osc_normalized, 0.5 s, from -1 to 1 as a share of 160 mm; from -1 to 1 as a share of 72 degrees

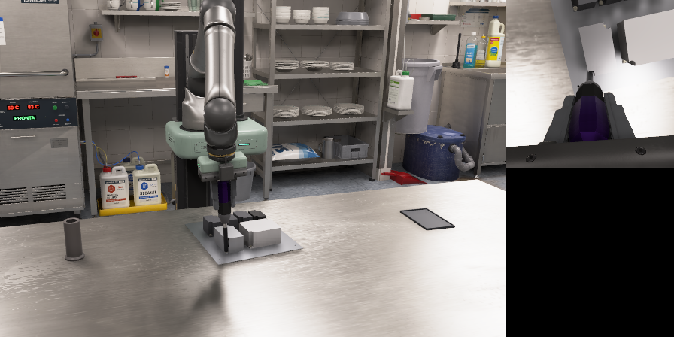R 609 -86 150, -8 7 -99, 2 100 7, 31. Base. Camera 1755 -408 595, -91 31 -29, 32 95 2

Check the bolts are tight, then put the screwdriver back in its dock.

[0.007, 0.009, -0.001, 0.013, -0.015, 0.145, 1.00, 0.000, 0.000, 0.000]
